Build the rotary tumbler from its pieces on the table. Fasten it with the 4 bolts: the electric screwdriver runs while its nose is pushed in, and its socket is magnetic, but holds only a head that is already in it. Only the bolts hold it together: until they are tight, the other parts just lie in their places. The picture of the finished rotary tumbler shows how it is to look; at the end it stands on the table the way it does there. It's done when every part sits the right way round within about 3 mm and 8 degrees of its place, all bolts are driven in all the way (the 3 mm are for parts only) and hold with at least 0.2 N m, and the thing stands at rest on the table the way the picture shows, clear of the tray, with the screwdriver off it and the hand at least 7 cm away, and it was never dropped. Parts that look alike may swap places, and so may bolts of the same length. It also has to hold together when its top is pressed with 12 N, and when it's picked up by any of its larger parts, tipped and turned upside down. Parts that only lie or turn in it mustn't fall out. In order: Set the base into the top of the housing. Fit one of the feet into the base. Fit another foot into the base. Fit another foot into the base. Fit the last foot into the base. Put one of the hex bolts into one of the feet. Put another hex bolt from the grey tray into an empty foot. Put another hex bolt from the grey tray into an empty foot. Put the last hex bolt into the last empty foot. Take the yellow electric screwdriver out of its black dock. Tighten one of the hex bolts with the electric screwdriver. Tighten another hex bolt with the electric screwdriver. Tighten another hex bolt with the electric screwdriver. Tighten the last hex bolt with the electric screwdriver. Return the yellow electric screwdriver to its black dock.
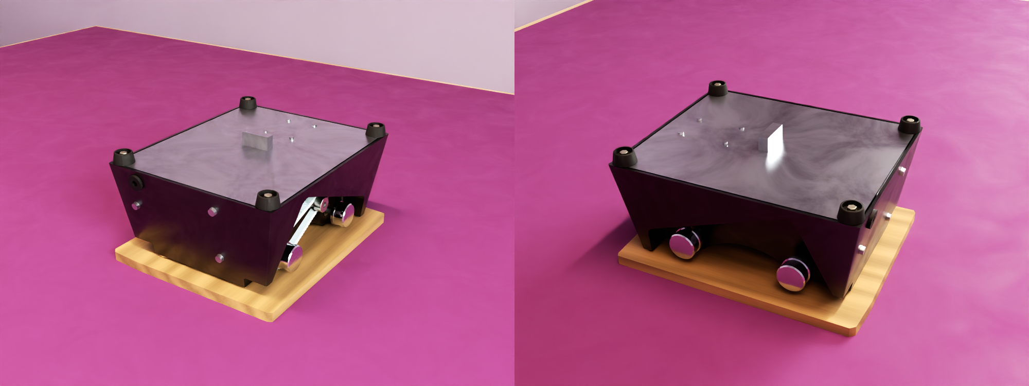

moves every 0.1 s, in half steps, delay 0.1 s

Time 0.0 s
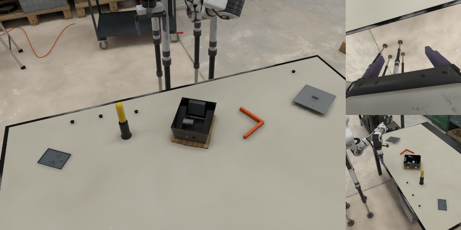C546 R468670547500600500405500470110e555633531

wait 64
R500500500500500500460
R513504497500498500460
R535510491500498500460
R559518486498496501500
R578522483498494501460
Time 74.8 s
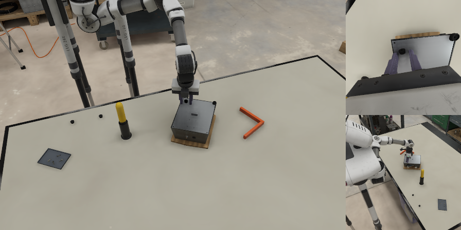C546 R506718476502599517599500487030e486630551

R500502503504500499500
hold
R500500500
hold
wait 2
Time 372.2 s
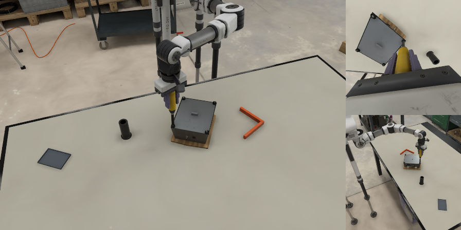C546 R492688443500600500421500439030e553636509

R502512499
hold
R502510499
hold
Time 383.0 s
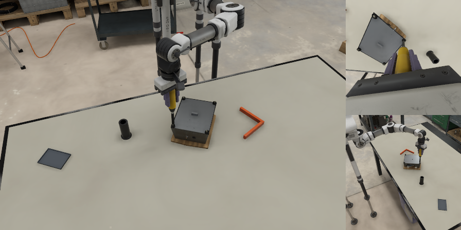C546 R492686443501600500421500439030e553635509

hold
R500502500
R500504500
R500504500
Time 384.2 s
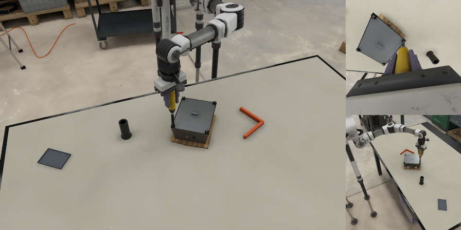C546 R492687443501600500421500439030e552635509

hold
hold
hold
hold
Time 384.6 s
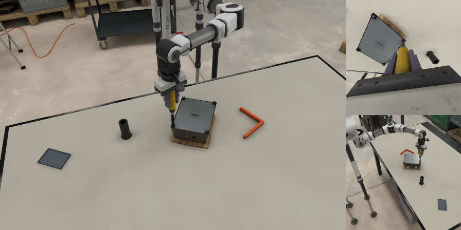C546 R492687443501600500421500439030e552635509

hold
hold
R502506499
R502510499
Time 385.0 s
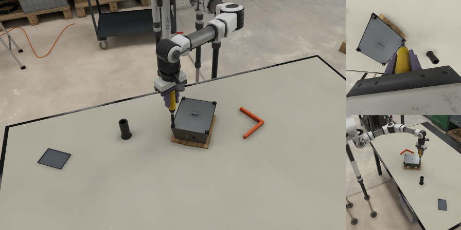C546 R492687443501600500421500439030e552635509

R502512499
hold
hold
hold
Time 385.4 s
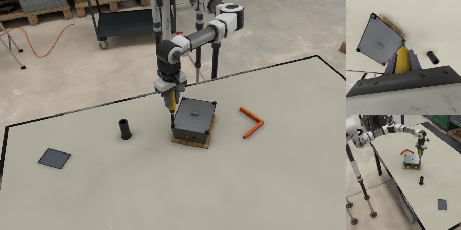C546 R492688443500600500421500439030e552636509

R500508500
R500510500
hold
hold
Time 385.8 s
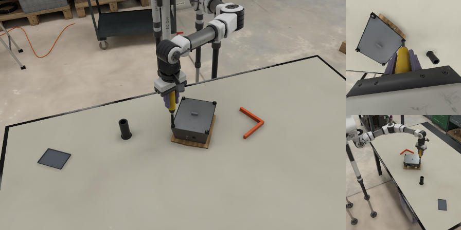C546 R492688443500600500421500439030e553636509

hold
R502510499
hold
hold
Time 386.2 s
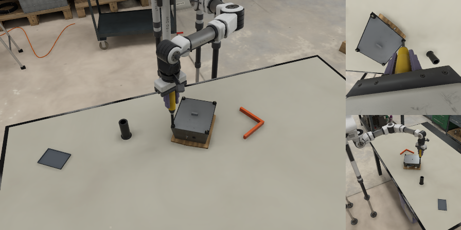C546 R492688443500600500421500439030e553636509

hold
hold
R502510499
hold
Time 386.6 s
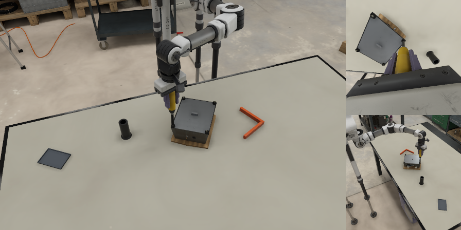C546 R492688443500600500421500439030e553636509

hold
hold
R502512499
hold
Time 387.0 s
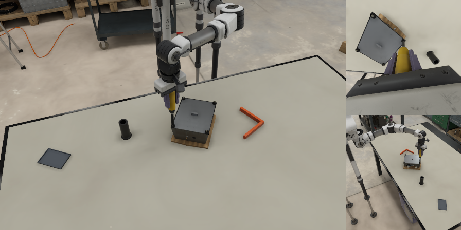C546 R492688443500600500421500439030e553636509

R502510499
hold
hold
hold
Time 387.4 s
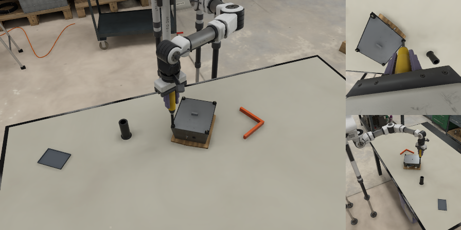C546 R492688443500600500421500439030e553636509

hold
hold
hold
hold
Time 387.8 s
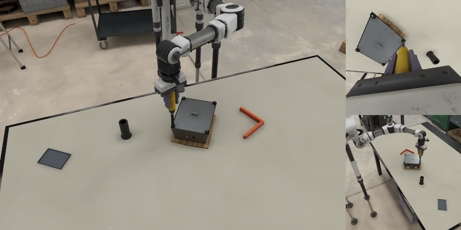C546 R492688443500600500421500439030e553636509

hold
hold
R503512497
hold
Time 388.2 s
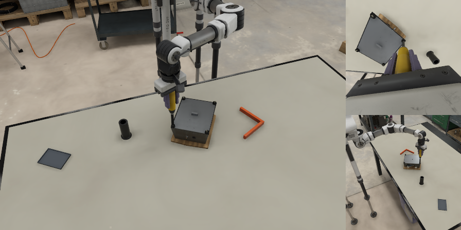C546 R492688443500600500421500439030e553636509

hold
R502510499
hold
hold
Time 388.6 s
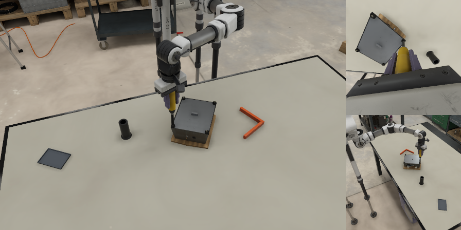C546 R492688443500600500421500439030e553636509

hold
hold
hold
hold
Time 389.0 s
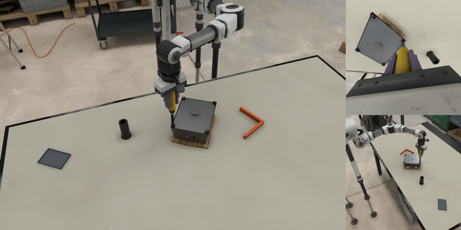C546 R492688443500600500421500439030e553636509

hold
hold
hold
hold
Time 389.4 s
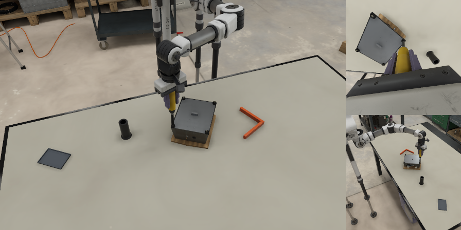C546 R492688443500600500421500439030e553636509

R502508499
R502498499
R503484497
R505476493499502498500
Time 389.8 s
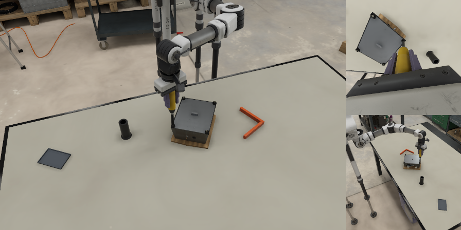C546 R492687443500600500421500439030e553636509

R508472491
R511478488
R511490485
R508498488
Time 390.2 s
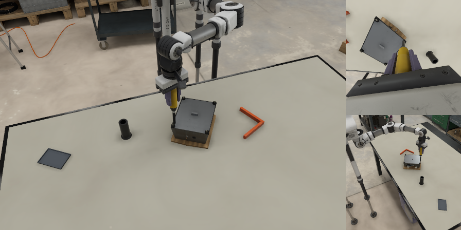C546 R494683441501600499420500440030e552634509

hold
hold
hold
hold
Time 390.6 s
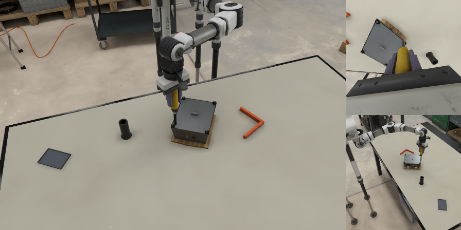C546 R494683440501600499420500440030e551634509

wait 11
R498498501
R492498512
R483498523
R484498521
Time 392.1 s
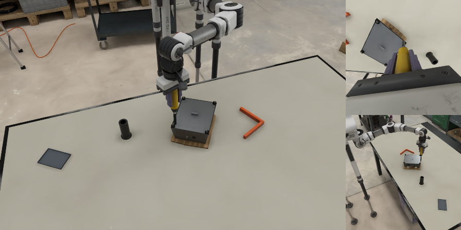C546 R494684440501600499420500440030e552634509

R491500511
R498502501
R500504500
hold
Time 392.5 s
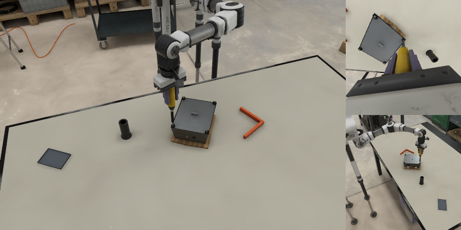C546 R492684443501600499420500440030e552634510

R500500500
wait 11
R500502500
R502504499
R502504499
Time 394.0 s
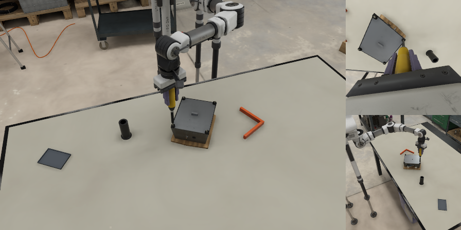C546 R492684443501600499420500440030e552634509

hold
R501500502
R501502502
R500504500
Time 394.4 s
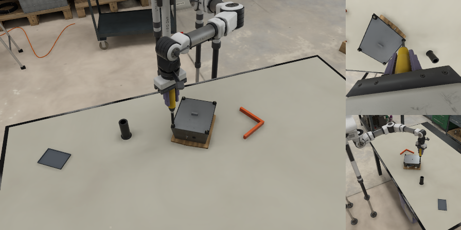C546 R492685443501600499420500440030e552634509

R500504500
R498502501
hold
hold
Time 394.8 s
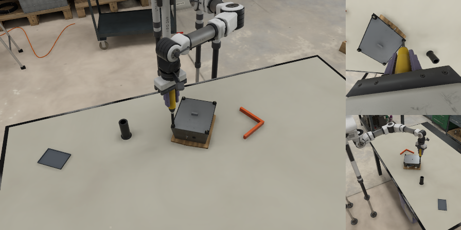C546 R492686443501600499420500440030e553635509

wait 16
R496498501
R494500502
hold
R500502500
R500502500
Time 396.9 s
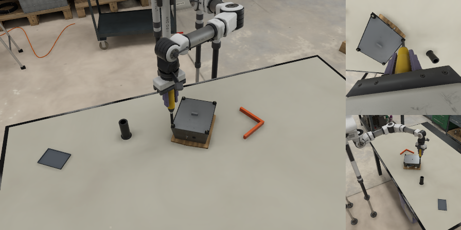C546 R491687443501600499420500440030e552635509

R500502500
R500502500
hold
hold
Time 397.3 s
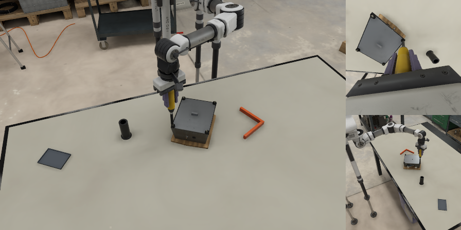C546 R491687443501600499420500440030e552635509

hold
hold
hold
hold
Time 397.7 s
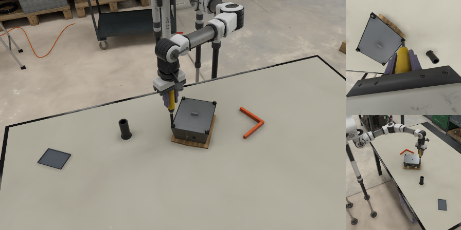C546 R491687443501600499420500440030e552635509

hold
hold
hold
hold
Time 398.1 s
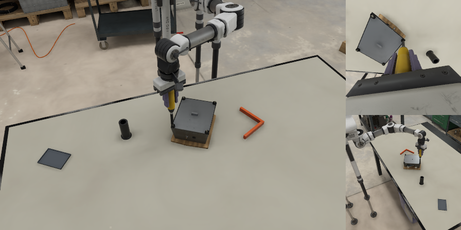C546 R491687443501600499420500440030e552635509

hold
hold
hold
R503500500
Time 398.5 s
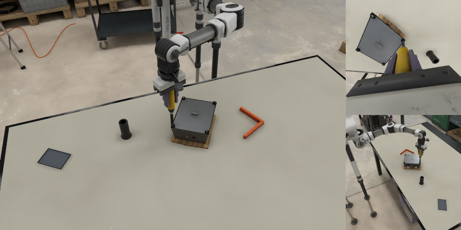C546 R491687443501600499420500440030e552635509

R504500499
R506500498
hold
hold
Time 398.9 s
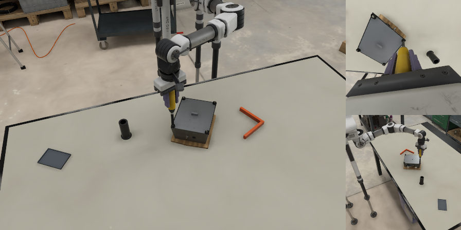C546 R492687443501600500420500440030e553635509

hold
hold
hold
hold
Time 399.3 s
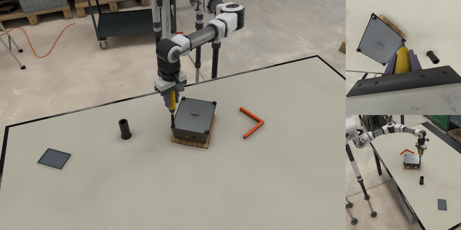C546 R492687443500600500420500440030e553635509

hold
hold
hold
hold
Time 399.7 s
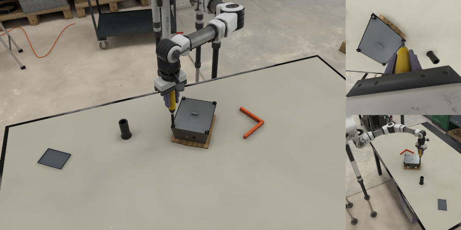C546 R492687443501600500420500440030e553635509

hold
hold
hold
hold
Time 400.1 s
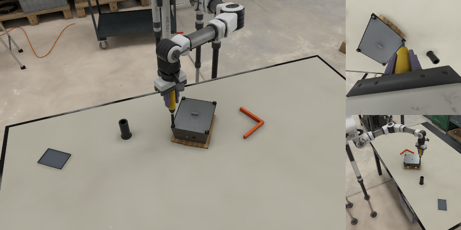C546 R492687443501600500420500440030e553635509

hold
hold
hold
hold
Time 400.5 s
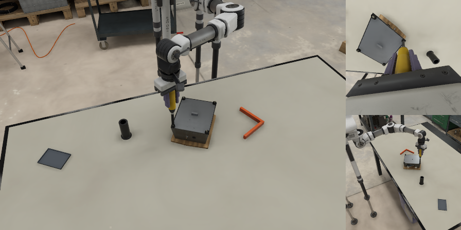C546 R492687443501600499420500440030e553635509

hold
hold
R502500499
R502508499
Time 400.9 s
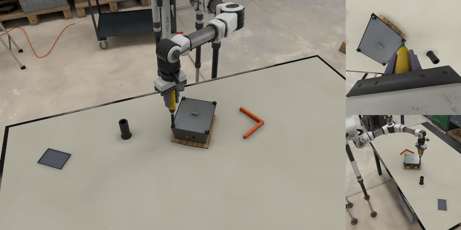C546 R492687443501600499420500440030e553635509

R500514500
R500516500
hold
hold
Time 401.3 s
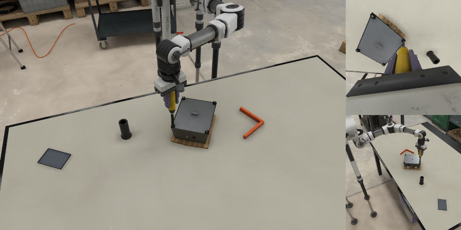C546 R492688443500600500420500440030e553636509

hold
hold
hold
hold
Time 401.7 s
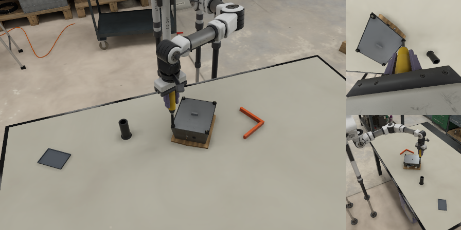C546 R492688443500600500420500440030e553636509

R502510499
hold
hold
hold
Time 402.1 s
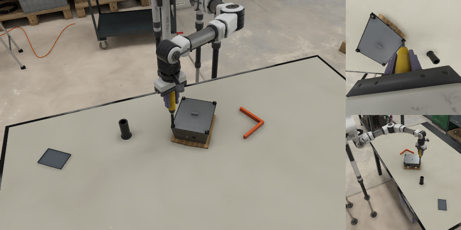C546 R492688443500600500420500440030e553636509

hold
hold
hold
R502512499
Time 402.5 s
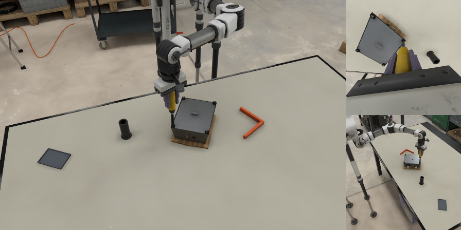C546 R492688443500600500420500440030e553636509

hold
R502510499
hold
hold
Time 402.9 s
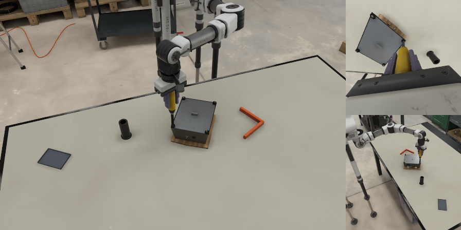C546 R492688443500600500420500440030e553636509

hold
hold
hold
R503512497
hold
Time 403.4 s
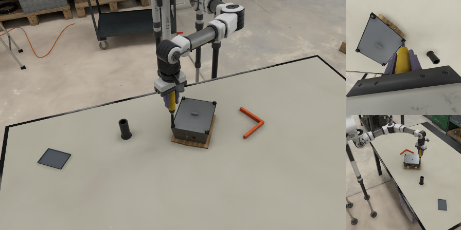C546 R492688443500600500420500440030e553636509

R502510499
R502510499
hold
hold
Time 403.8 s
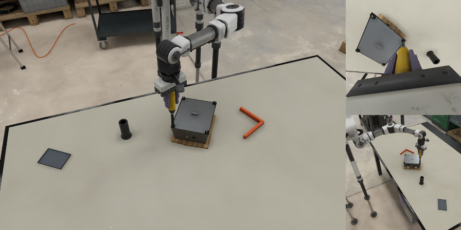C546 R492688443500600500420500440030e553636509

hold
R502512499
hold
hold
